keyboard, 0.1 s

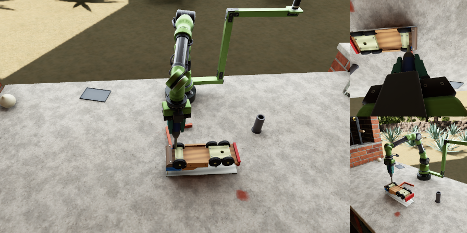R 8 701 624, -1 100 0, -98 -1 -17, 33. Camera 1685, 0 71 70, 100 -1 0

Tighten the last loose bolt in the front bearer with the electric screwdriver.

> f1 x10
